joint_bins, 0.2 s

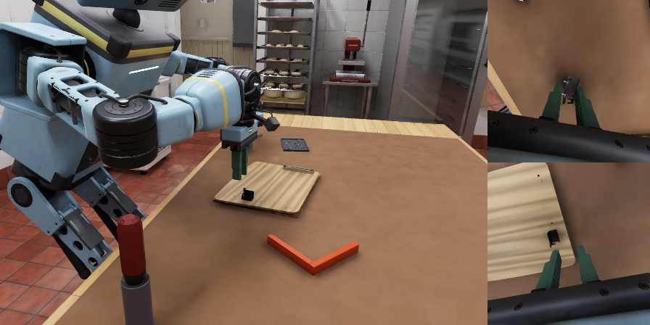R joints 106 36 -76 109 81 -99 80, 480 -145 98, 0 -1 -100, -15 -99 1, 26. L joints 90 68 -73 126 75 -87 118, 399 309 27, -1 -1 -100, 88 -48 0, 21. Torso joints 355. Base. Camera 663 -942 426, -20 92 -35, 98 22 2

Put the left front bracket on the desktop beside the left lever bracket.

126 153 133 149 133 127 117 60 136 125 131 131 137 119 127 42 129 128 128 128
